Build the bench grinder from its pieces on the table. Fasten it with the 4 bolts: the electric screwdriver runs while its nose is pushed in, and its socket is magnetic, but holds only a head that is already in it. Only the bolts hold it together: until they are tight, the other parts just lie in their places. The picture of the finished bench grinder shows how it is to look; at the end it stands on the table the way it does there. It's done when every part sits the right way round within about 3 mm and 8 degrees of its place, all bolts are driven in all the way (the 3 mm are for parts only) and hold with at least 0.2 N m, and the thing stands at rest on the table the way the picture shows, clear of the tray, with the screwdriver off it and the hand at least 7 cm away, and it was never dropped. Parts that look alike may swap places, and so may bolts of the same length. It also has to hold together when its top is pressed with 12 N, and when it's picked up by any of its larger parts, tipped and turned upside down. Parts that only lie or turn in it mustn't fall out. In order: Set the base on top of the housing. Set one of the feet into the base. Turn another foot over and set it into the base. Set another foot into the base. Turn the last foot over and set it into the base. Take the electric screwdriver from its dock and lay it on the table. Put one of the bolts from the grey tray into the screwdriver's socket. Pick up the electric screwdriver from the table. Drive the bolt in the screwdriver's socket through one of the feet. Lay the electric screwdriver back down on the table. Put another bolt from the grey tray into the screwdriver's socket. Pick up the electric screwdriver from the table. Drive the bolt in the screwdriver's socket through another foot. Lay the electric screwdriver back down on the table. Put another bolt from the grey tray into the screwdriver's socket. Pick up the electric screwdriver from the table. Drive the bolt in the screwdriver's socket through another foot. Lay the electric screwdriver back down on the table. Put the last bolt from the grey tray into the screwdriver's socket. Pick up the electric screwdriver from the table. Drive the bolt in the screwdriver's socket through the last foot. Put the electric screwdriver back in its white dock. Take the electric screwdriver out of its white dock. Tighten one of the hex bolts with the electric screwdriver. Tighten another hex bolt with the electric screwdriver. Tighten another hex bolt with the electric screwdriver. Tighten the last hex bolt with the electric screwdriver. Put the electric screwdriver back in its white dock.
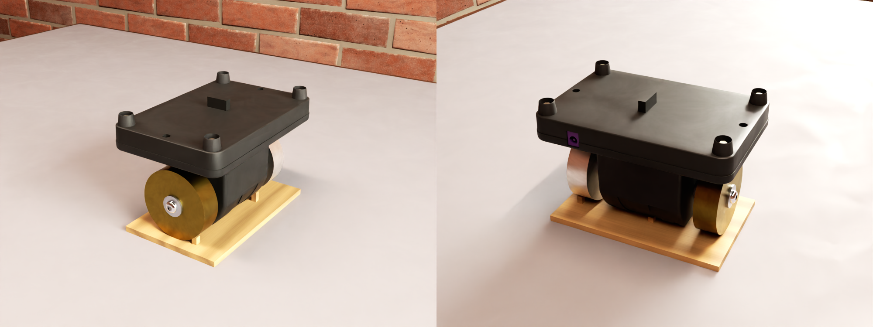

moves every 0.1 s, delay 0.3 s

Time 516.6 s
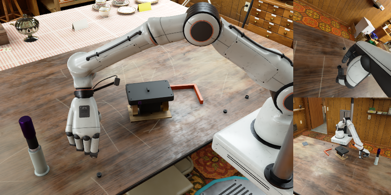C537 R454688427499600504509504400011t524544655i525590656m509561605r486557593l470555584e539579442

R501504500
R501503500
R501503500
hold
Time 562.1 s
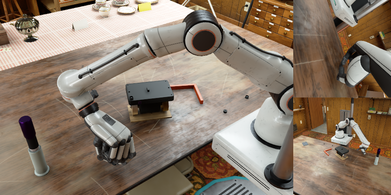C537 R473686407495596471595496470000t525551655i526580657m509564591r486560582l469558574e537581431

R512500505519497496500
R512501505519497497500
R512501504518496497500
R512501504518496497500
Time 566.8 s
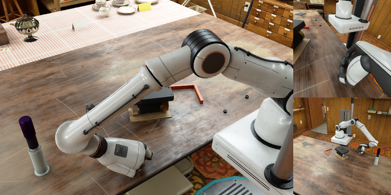C537 R488691417508588546599500484000t524551655i526580657m509564591r486560582l469558574e537585411

hold
Ri500496498
hold
Rt500504498
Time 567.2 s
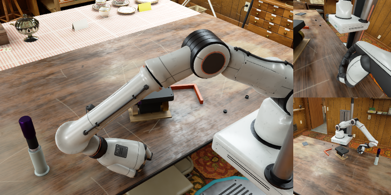C537 R488691417507588546599500484000t525550655i526580657m509564591r486560582l469558574e537586411

hold
hold
hold
hold
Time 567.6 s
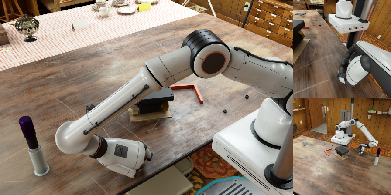C537 R488691417507588546599500484000t525550655i526580657m509564591r486560582l469558574e537586411

R501500501t500503499i500498499
Rt500501500i500499500
Rt500499500i500501500
Rt500498500i500502500
Rt500497500i500503500
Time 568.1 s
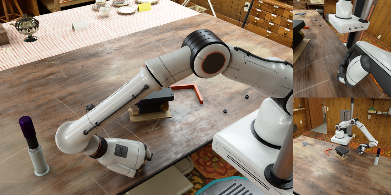C537 R488691417507588546599500484000t525550655i526580657m509564591r486560582l469558574e537586411

Rt500497500
Rt500495500i499506500m500499504r500499503l500499502
Rt500497500m500499508r501497505l500500504
Rt500500499m499500509r501496505l500499505
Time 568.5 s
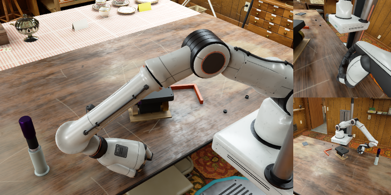C537 R488691417507588546599500484004t525548655i526583657m509564591r486560582l469558574e537586411

Rm499500508r500497505l500499505
Rt500501500m500499505r500500503l500499503
Rm500500503r500500503l501500502
Ri500499499m500500502r500500503l501500502
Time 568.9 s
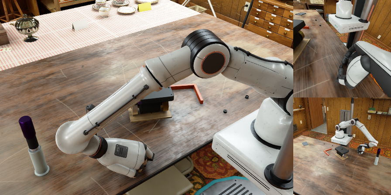C537 R488691417507588546599500484009t525545655i525588657m509562599r486557587l469558578e537586411

Rr500500503l501500502
hold
Rm500500501r500501502l500499502
hold
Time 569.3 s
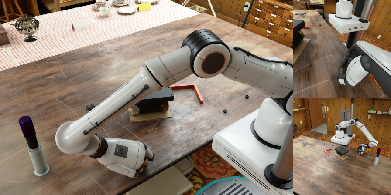C537 R488691417507588546599500484008t525545655i525588657m509562604r486556592l469557582e537586411

hold
hold
hold
Rl501500500
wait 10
R501498501498500500500
R501498501493501501500
R500498502488502502500
R500498503483503502500
R500497503480503503500
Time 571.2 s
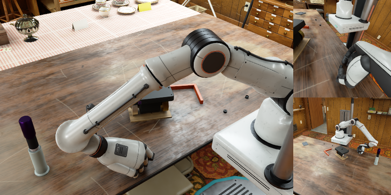C537 R488691417507590542599500483008t525545655i525588656m509561605r486557594l470556584e537584412

R501497504479502504500
R502497504479502504500
R501498504479502504500
R501498504479502504500
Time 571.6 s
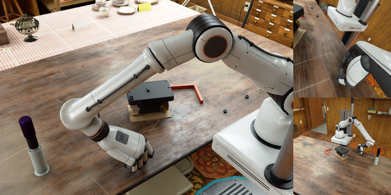C537 R488691417503599515598500480008t525545655i525588656m509561605r486557594l470556584e541576421

R502499503479502504500
R502499503479503505500
R502499504479503505500
R502499504479502505500
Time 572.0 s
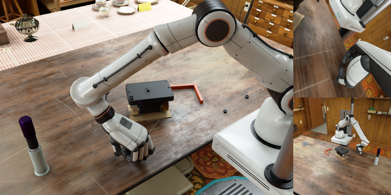C537 R487690417497599488597500477008t525545655i525588656m509561605r486557594l470556584e543572428

R501500504479502505500
R502501503479502505500
R502502502480502505500
R501503502482502505500
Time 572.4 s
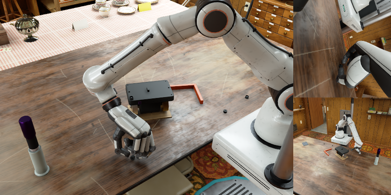C537 R487690416487588454596500473008t525545655i525588656m509561605r486557594l470556584e545571440

R501503501485502505500
R501501500491501503500
R502500500496500501500
Rt500505500i501495500
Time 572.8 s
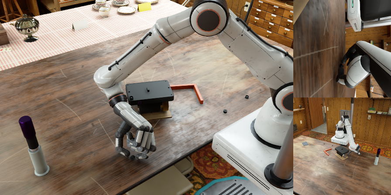C537 R487690416480573434596500471008t525545655i525588656m509561605r486557594l470556584e544573446

R501499500
Rt500504500i501495500
Rt500503500i500495500
Ri500495500
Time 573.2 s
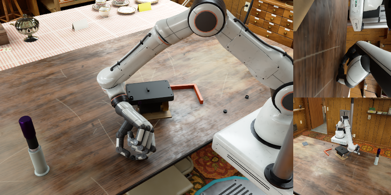C537 R487690416478568430595500470002t525549655i526584657m509561605r486557594l470556584e544575448

Rt500503500i499500500
Rt500500499i500498499m500500499r499501499
Rt500501498m500500496r500501497l500500497
R501498500t500502498i501496498m500500495r500500496l500500496
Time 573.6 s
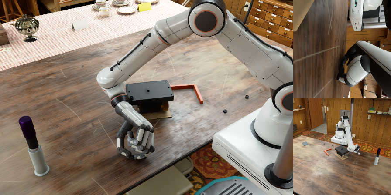C537 R487690416478568430595500470000t524551656i526581657m509562605r486557594l470556584e544575448

R501497500m500500495r500500496
R501495500i500497499m500500496r500501496l500501497
R501494499
R501495499r500501498
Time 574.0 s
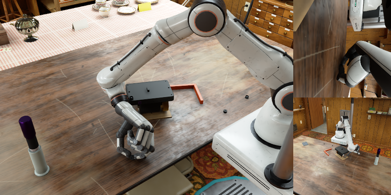C537 R487689416478568430595500470000t524550655i526581657m509562600r486557590l470556581e544574448

R502498500m500500499l501500499
hold
hold
Rr499501499
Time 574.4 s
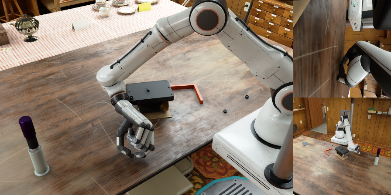C537 R487688416478568430595500470000t524550655i526581657m509562598r486558587l470557579e544574448

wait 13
Rt501502499
hold
hold
hold
Rt500503499
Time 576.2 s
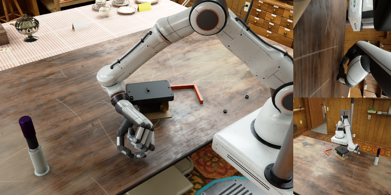C537 R487688416478568430595500470000t524550655i526581657m509562597r486559586l470557578e544574448

hold
hold
hold
hold
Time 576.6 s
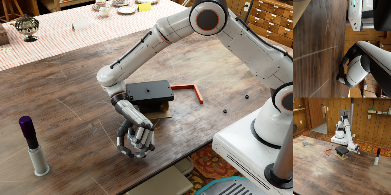C537 R487688416478568430595500470000t525550655i526580657m509562597r486559586l470557578e544574448

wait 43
R501498500
R501495500
R502491501501500500500
R503483503503500500500
R505474506504500499500
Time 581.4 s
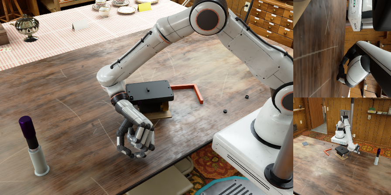C537 R487687416478568430595500470000t524550655i526580657m509562597r486559586l470557578e545573448

R509470510507501498500
R511469515510501497500
R515472520511502495500
R517478523513503493500
